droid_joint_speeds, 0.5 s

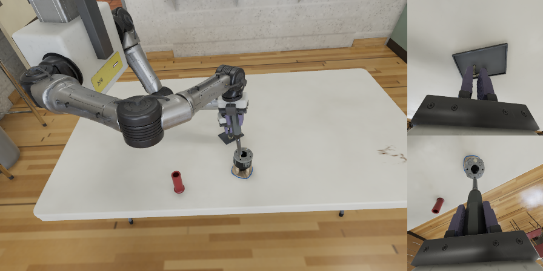R joints 92 21 -99 86 85 -80 -23, 593 -66 335, 14 -2 -99, 99 -3 14, 32. L joints 22 -12 4 78 -14 -98 111, 532 163 54, 1 2 -100, 92 38 2, 12. Torso joints 439. Base. Camera 669 -725 940, -20 67 -72, 97 23 -6

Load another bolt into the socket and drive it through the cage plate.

[-0.01, 0.00, 0.00, -0.01, -0.01, 0.01, 0.00, 0.89, 0.01, -0.02, 0.07, -0.05, -0.01, 0.04, 0.13, 0.88, 0.000, 0.000, 0.000, 0.000]
